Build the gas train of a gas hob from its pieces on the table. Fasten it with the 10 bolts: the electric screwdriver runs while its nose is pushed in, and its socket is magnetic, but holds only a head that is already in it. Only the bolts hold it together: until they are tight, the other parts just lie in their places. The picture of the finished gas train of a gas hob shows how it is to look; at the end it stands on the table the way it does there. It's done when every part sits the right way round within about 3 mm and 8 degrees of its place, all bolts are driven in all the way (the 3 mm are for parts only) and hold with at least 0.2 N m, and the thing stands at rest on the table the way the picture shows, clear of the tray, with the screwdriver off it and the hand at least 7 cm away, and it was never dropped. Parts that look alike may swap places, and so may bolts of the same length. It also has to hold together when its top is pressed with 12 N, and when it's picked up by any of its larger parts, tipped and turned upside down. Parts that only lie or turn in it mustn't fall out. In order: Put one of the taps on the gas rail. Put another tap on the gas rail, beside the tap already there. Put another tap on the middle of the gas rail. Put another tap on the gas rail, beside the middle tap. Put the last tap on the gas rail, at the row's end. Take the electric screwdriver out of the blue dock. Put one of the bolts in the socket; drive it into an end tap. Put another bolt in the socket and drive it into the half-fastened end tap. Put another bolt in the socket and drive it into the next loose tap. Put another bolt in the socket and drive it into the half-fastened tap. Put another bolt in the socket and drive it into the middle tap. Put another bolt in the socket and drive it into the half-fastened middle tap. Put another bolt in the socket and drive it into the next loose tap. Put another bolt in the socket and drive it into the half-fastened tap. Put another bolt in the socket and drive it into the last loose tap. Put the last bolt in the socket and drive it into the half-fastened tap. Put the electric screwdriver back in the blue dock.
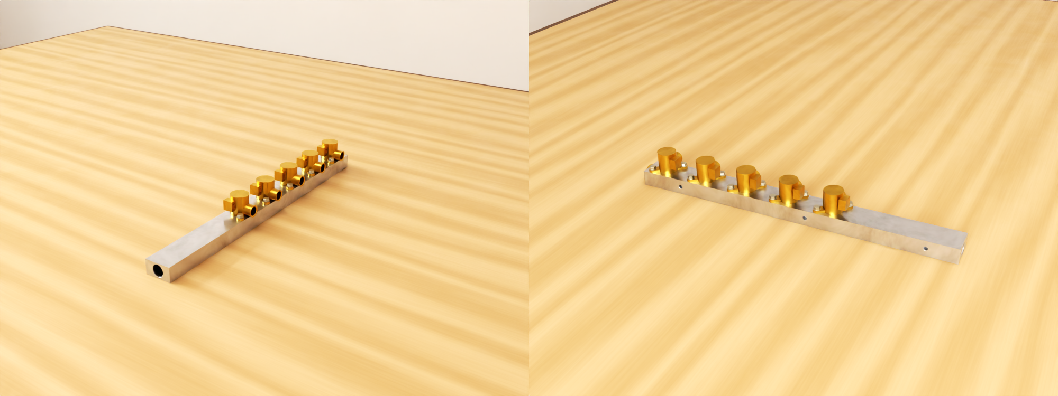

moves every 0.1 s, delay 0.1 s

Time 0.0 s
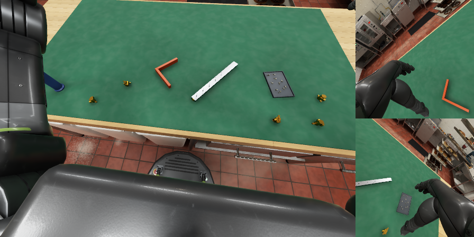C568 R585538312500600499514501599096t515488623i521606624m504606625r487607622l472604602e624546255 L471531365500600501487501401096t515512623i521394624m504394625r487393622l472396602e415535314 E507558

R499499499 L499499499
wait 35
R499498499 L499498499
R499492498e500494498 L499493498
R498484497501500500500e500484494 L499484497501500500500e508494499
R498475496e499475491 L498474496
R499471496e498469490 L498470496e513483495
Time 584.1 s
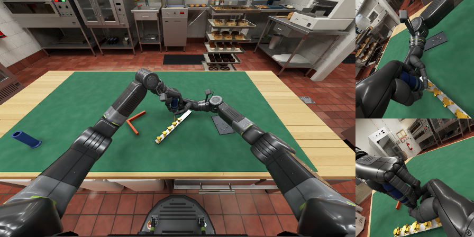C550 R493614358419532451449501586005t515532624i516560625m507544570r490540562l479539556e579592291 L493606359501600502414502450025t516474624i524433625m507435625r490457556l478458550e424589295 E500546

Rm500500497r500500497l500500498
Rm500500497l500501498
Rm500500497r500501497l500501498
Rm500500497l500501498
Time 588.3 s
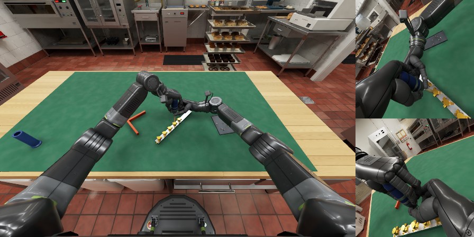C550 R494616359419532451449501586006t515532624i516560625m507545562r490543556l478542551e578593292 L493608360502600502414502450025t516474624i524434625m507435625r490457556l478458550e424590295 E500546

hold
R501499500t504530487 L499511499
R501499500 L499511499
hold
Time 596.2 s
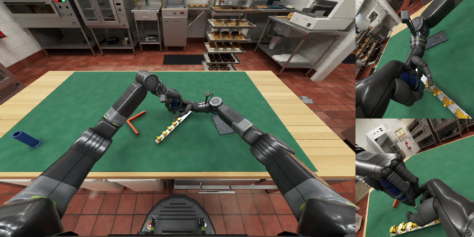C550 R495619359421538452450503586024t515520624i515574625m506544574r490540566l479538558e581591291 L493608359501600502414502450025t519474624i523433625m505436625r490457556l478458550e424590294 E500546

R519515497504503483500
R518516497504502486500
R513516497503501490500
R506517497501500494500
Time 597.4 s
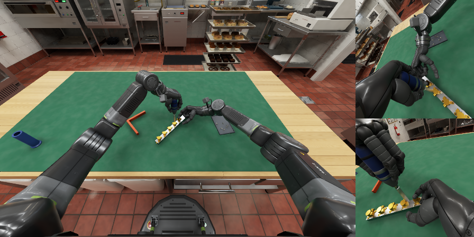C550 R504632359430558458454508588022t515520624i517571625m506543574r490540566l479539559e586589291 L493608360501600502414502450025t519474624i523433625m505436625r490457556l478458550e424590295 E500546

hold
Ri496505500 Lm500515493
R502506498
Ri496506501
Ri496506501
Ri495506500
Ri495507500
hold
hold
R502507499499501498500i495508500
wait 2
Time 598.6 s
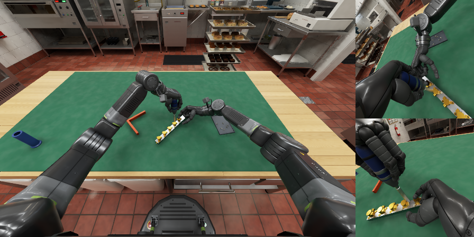C550 R504631359430558458454508588023t515520624i515571625m506543574r490540566l479539559e586589291 L493608360501600502414502450025t519474624i523433625m505436625r490457556l478458550e424590295 E500546

Ri495509501
hold
Ri495510501 L500499500
L500498500
Ri495511500 L500497500
hold
L500496499
Ri495512500
L500495500
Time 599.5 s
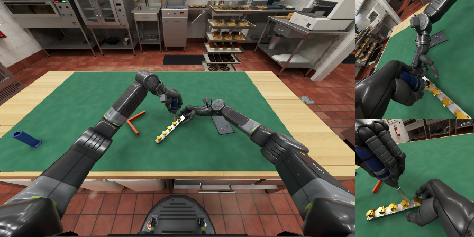C550 R503631359430558458454508588023t515520624i515571625m506543574r490540566l479539559e586589290 L493608360501600502414502450025t519474624i523433625m505436625r490457556l478458550e424590295 E500546

Ri495513500
L501494499
Ri495514500 L501493499
L500492499
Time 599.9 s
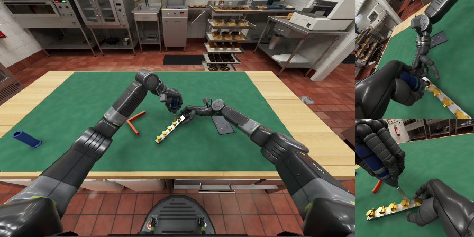C550 R504631359430558458454508588023t515520624i515572625m506544574r490540566l479539559e586589290 L493606359501600502414502450025t519474624i523433625m505436625r490457556l478458550e424589295 E500546

R502506499 L500490500
R501504499i495514500 L500484501
R501499499 L500477501
R501491500 L500470501
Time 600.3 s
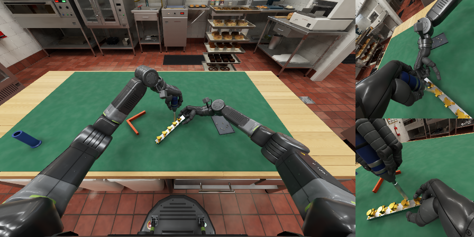C550 R504631358430559458454509588025t515520624i514576625m506543574r490540566l479539559e587589290 L493601360501600502414502450025t519474624i523433625m505436625r490457556l478458550e425586297 E500546

R502485500i496511500 L500466499
R501480499i500496500 L500464498
R501483498i502489500 L500464497
R500490499i503489500 L500468498
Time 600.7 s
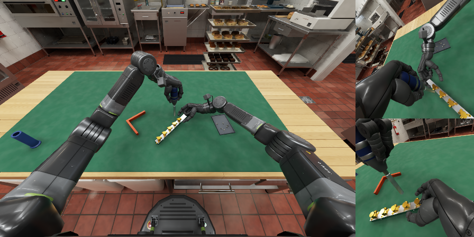C550 R504625358431559458455510589027t515520624i513580626m506543574r490540566l479539559e590586290 L493588359501600502414502450025t519474624i523433625m505436625r490457556l478458550e426579300 E500546

Ri502493500 L500474498
L499482499
L499488499
hold
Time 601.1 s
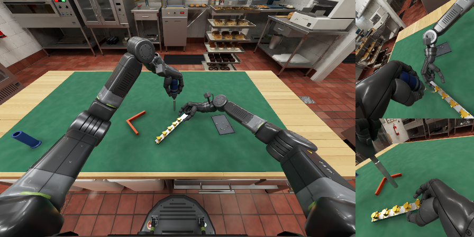C550 R504625358431559458455510589024t515520624i515574626m506543574r490540566l479539559e590586290 L493580359501600502414502450025t519474624i523433625m505436625r490457556l478458550e427575302 E500546

hold
hold
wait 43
Lt502466487
hold
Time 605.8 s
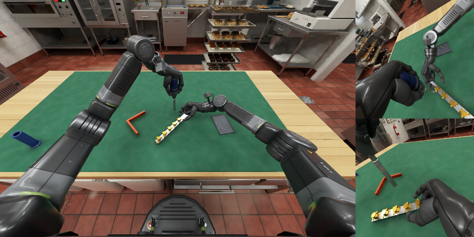C550 R504625358431559458455510589024t515520624i515574626m506543574r490540566l479539559e590586290 L493580359501600502414502450025t519474624i523433625m505436625r490457556l478458550e427575302 E500546

hold
Lt501466487
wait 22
Lt500466487
hold
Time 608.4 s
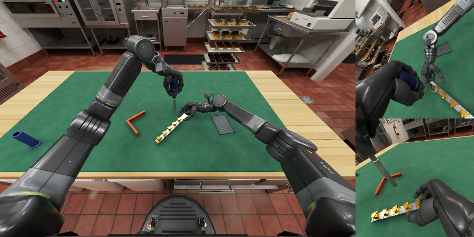C550 R504625358431559458455510589024t515520624i515574626m506543574r490540566l479539559e590586290 L493580359501600502414502450025t519474624i523433625m505436625r490457556l478458550e427575302 E500546

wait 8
Lt501466487
hold
hold
hold
hold
hold
hold
Ri500501500
Rt499493501i499509501
Rt499481502i499521501
Rt500473500i500526499
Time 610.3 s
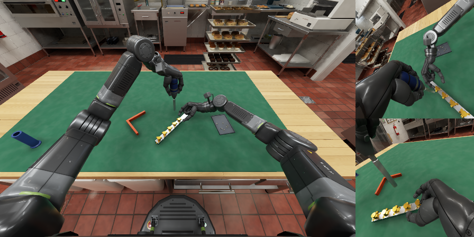C550 R504625358431559458455510589030t515516625i515579626m506543574r490540566l479539559e590586290 L493580359501600502414502450025t519474624i523433625m505436625r490457556l478458550e427575302 E500546

Rt501476497i501522497
hold
Rt500494498
hold
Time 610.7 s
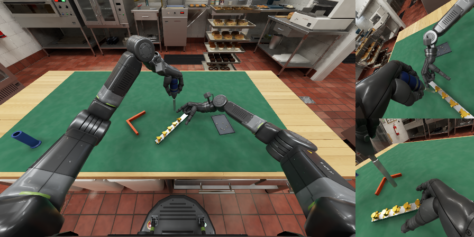C550 R504625358431559458455510589068t516490624i515604624m506543574r490540566l479539559e590586290 L493580359501600502414502450025t519474624i523433625m505436625r490457556l478458550e427575302 E500546

hold
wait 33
R500498498t500504501i500499500
R503498498501501499500t500512501i500493501
R508499498501502497500t500515501i500489501
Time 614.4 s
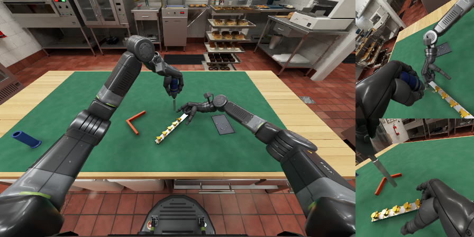C550 R504624358431559458455510589068t515490623i515602625m506543574r490540566l479539559e590585290 L493580359501600502414502450025t519474624i523433625m505436625r490457556l478458550e427575302 E500546

R515500497502504493500t500514496i500491500
R522500497503506489500t500512490
R529500498504508486500t501512484i500493491e526477494
R535501498505509483500t501509486i500490485
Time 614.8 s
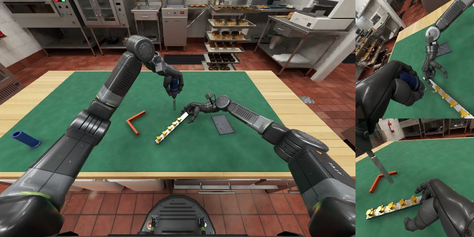C550 R510625358434566463460511591045t515507620i515591626m506543574r490540566l479539559e596582288 L493580359501600502414502450025t519474624i523433625m505436625r490457556l478458550e427575302 E500546

R539501498506510481500t501511491i501489483
R538502497506511481500t501511497i501490490
R537502496505511481500t501511499i501490496
R537503496505511480500t501509500i501490499
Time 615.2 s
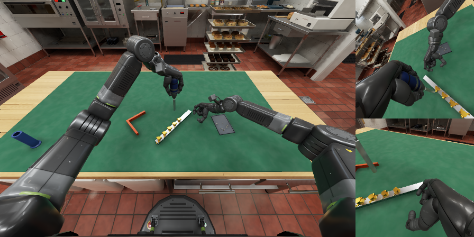C550 R527627358451584479478511597022t517523607i516575608m506543574r490540566l479539559e608570284 L493580359501600502414502450025t519474624i523433625m505436625r490457556l478458550e427575302 E500546

R538502496506511480500i501488500
R538501496506511480500t500503500i501489500
R538501497506511480500t500504500i501495500e509491493
R537502498505510481500t500504500i501498499
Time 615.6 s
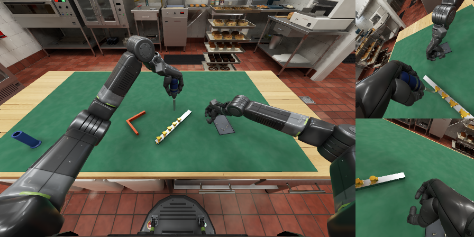C550 R544629357473596492496507600007t518530607i518562608m506543574r490540566l479539559e614566280 L493580359501600502414502450025t519474624i523433625m505436625r490457556l478458550e427575302 E500546

R534505498505509483500t500500498i501494497m500500499r500500499l500500499
R529510498504508485500t500506495i502487494m500500497r500500497l500500498
R521512499503506488500t501513492i503483490l501500497
R513513499502504492500t502514493i503488493m500500497r500500497
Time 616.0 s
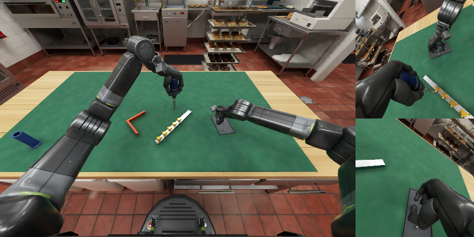C550 R558633358495600501510499600000t518535604i520553604m506543572r490540564l479539558e615566279 L493580359501600502414502450025t519474624i523433625m505436625r490457556l478458550e427575302 E500546

R505512499501502495500t500497504i498509505m500500502r500500502l500500502
R502510499r500500502l500500502
R500504499
R499501499m500500501r500500501l500500501
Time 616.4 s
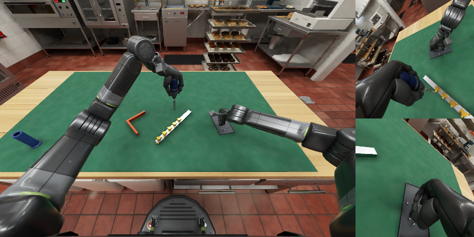C550 R561637358501600502512498599000t518537605i519556606m506543573r490540565l479539558e614568279 L493580359501600502414502450025t519474624i523433625m505436625r490457556l478458550e426575302 E500546

hold
Rl500500501
hold
hold
hold
hold
hold
hold
hold
Lm500515492
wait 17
R499499499t500503500i500498500
R496501500t500502499i500498499
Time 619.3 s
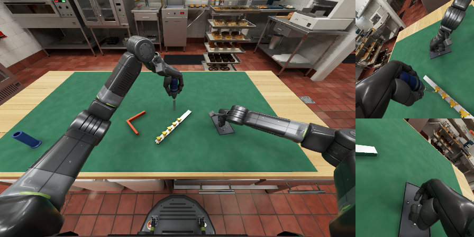C550 R561638358501600502512498599001t518535606i518559607m506543574r490540566l479539559e614568279 L493580359501600502414502450025t519474624i523433625m505436625r490457556l478458550e426575302 E500546

R492503502t500507497i501494497m500500498r500501498l500500498
R489507503t501511493i502490494m500500497r500500497 Lm500515493
R488509504t502516490i503486491m500500497r500500497l501500497e490504509
R491511503t502513492i502488493m500500497r500500497l501501497
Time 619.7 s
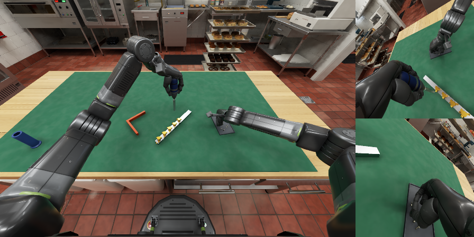C550 R558640359501600502512498599000t518542603i519553604m507543571r490540563l479539558e612570281 L493580359501600502414502450025t519474624i523433625m505436625r490457556l478458550e426575302 E500546

R496508501t502513493i502488494m500500497r500500497
R502506498t502513492m500500497r500500497l500500498
R505501499t502515491i502487492m500500497r500500497l500500498
R507499500i502486492m500500497l500500498
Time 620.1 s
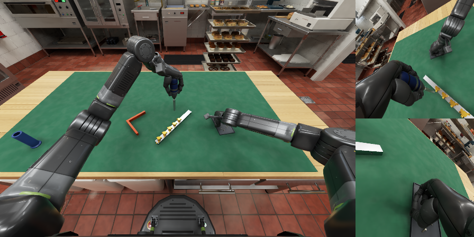C550 R557644359501600502512498599000t518542604i520552605m507543568r490540560l479540555e610571282 L493580359501600502414502450025t519474624i523433625m505436625r490457556l478458550e427575302 E500546

R507499501m500500497r500501498l500501498
R507499501t503516490i503486491m500500497r500501498l500501498
R507498502
R505497501t502512493i502490494m500500501r500500501l500500501
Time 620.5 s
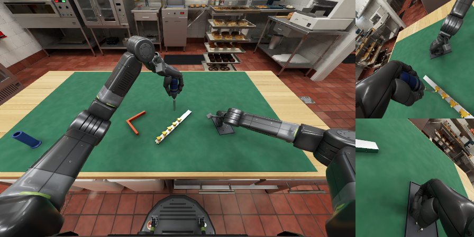C550 R561644360501600502512498599000t518542605i519552606m507543564r490541557l479541552e611571281 L493580359501600502414502450025t519474624i523433625m505436625r490457556l478458550e427575302 E500546

R503496501t501503498i501498499m500500507l500500503
R501491500t500494501i499507501m500500506r500500505l501497505
R500486499t500493501r500499505l500498506
R500484499i499506501m500500505l500499504
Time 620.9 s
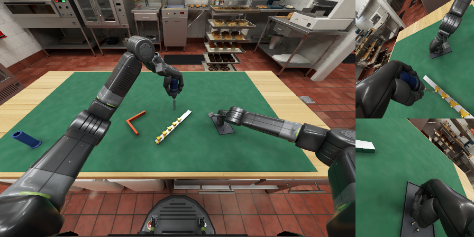C550 R562642361501600502512498599000t518540606i519555607m507543570r491541561l479539556e612570281 L493580359501600502414502450025t519474624i523433625m505436625r490457556l478458550e426575302 E500546

R500487498m500500502l500501503
R500492499m500500502r500500502
R499496499m499500502
Rr500500502
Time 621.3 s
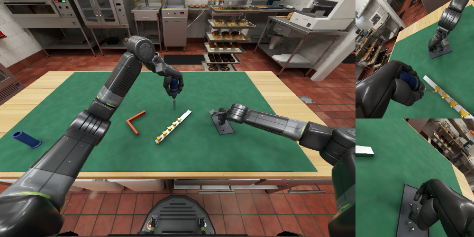C550 R562638361501600502512498599001t518535607i519559608m506543574r491540565l479539560e613568280 L493580359501600502414502450025t519474624i523433625m505436625r490457556l478458550e427575302 E500546

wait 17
R500498499500501500500
R501499499500505500500
R503499499500509500500
R504499498500511500500
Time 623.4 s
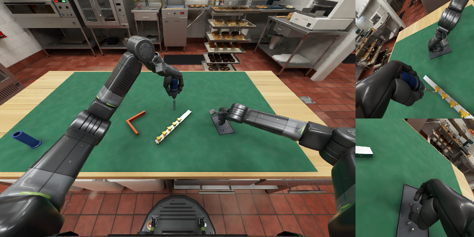C550 R562638361501600502515498599001t518535607i519559608m506543574r491540566l479539560e613568280 L493580359501600502414502450025t519474624i523433625m505436625r490457556l478458550e426575302 E500546

R505499498500512500500e497500504
R503499498501509500500
hold
hold
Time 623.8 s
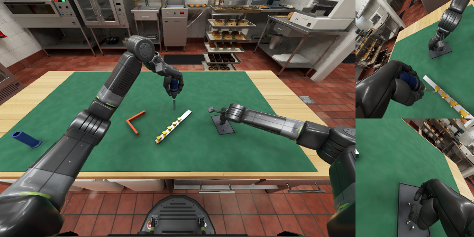C550 R564638360501600503530497595001t518535607i519559608m506543574r491540566l479539560e612569281 L493580359501600502414502450025t519474624i523433625m505436625r490457556l478458550e426575302 E500546

hold
hold
hold
hold
hold
hold
hold
Li498517494
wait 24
R499500500
R497502500
R496504500 Lm501514494
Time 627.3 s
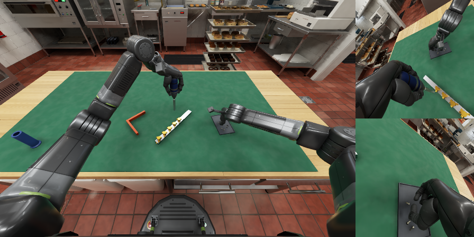C550 R564638360501600503530497595001t518535607i519559608m506543574r491540566l479539560e611569281 L493580359501600502414502450025t519474624i523433625m505436625r490457556l478458550e427575302 E500546

R496504500
R497504501
R497504501
R497504500 Lm499515493
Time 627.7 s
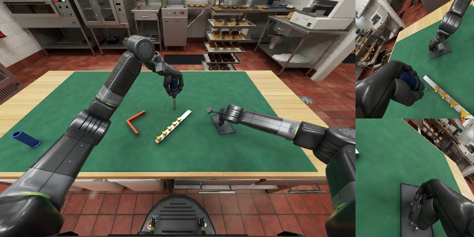C550 R563640361501600503530497595001t518535607i519559608m506543574r491540566l479539560e610570282 L493580359501600502414502450025t519474624i523433625m506436625r490457556l478458550e427575302 E500546

R497504500
R498504500
R499504499
R499504499
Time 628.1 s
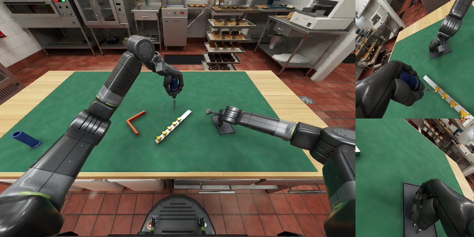C550 R562642361501600503530497595001t518535607i519559608m506543574r491540566l479539560e609572283 L493580359501600502414502450025t519474624i523433625m506436625r490457556l478458550e427575302 E500546

R499504499
R499504499
R499498499
hold
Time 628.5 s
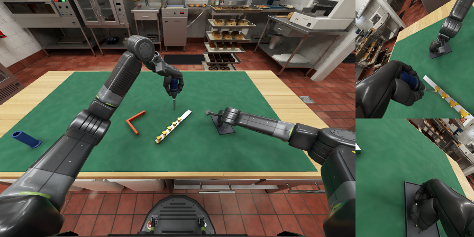C550 R562644361501600503530497595001t518535606i519559608m506543574r491540566l479539560e609572283 L493580359501600502414502450025t519474624i523433625m506436625r490457556l478458550e427575302 E500546

hold
R500499499
hold
hold
hold
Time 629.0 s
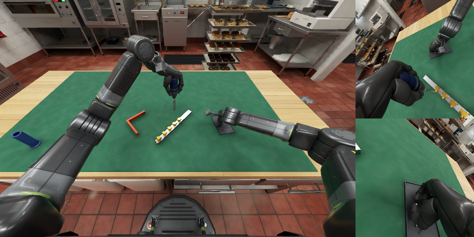C550 R562644361501600503530497595001t518535606i519559608m506543574r491540566l479539560e609572282 L493580359501600502414502450025t519474624i523433625m506436625r490457556l478458550e427575302 E500546

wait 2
R499500499
R499502499 Li498517495
R499503499
Rt500501500i500498500
R499501499i500498499m500501500
Rt500503498i500496498m500500498r499501498l500500498
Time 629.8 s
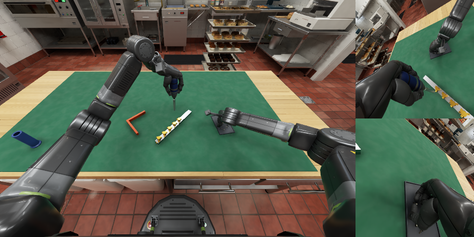C550 R562644362501600503530497595000t517535606i519559607m506543574r491540566l479539560e609572283 L493580359501600502414502450025t519474624i523433625m506436625r490457556l478458550e427575302 E500546

Rt501505498i501495498m501500497r500500497 Lt502466486
Rt501505498m501500497l501500497
Rm500500497r500500497
R499500499i500498500m500500497r500500497l501501498
